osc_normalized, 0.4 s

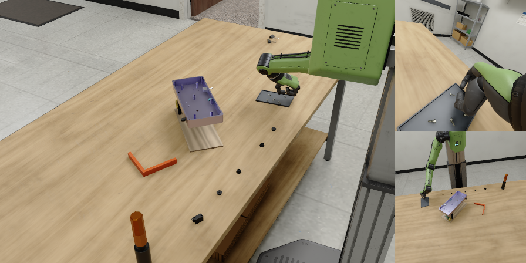R 296 -530 27, 9 -26 -96, -91 -42 2, 3, tips 17 34 106, 18 60 108, 6 43 74, -10 40 66. Base. Camera -25 1010 937, 36 -73 -58, -91 -42 -4

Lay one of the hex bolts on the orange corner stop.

[-0.010, -0.003, 0.001, 0.000, 0.000, 0.000, 0.94, 0.000, 0.000, 0.000, 0.000, 0.000, 0.000, 0.000, 0.000, 0.000, 0.000, 0.000, 0.000, 0.001, 0.000, -0.001]
